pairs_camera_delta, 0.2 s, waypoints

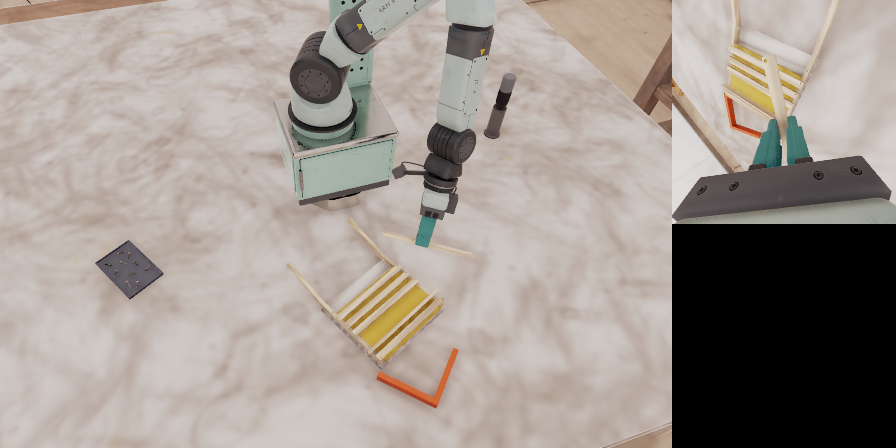R 191 32 1081, -17 88 45, 21 -41 89, 13. Camera 1010, 0 -62 -78

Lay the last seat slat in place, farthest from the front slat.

position x=-20 y=+13 z=-6 rotation rx=+4.5 ry=-5.4 rz=-4.3 grip=-5
